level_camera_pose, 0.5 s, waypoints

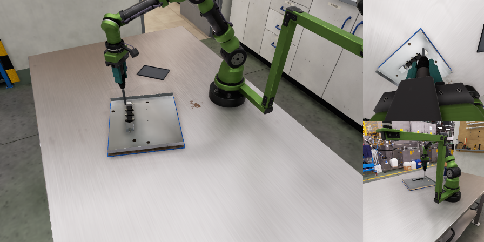R -241 595 914, 0 100 0, 33 0 94, 30. Camera 752, 0 67 74, 100 0 0
R440649478500600500533500594030

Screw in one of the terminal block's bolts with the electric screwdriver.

R440646478500600500533500594000
